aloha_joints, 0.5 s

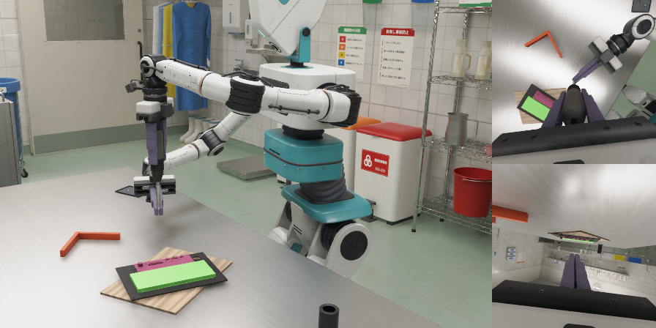R joints 36 27 -48 76 119 -50 96, 521 29 849, 14 96 -23, -99 14 0, 1. L joints 99 12 -85 70 96 -100 17, 522 42 1009, 0 0 -100, -67 -74 0, 38. Torso joints 339. Base. Camera 831 1484 1400, -36 -89 -27, -93 37 1
[1.730, 0.203, -1.475, 1.215, 1.676, -1.745, 0.293, 0.30, 0.623, 0.468, -0.840, 1.326, 2.070, -0.872, 1.684, 0.01, 0.339, 0.000, 0.000, 0.000]

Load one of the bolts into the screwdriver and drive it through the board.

[1.741, 0.198, -1.468, 1.204, 1.683, -1.758, 0.289, 0.22, 0.621, 0.468, -0.839, 1.326, 2.070, -0.871, 1.683, 0.06, 0.339, 0.000, 0.000, 0.000]
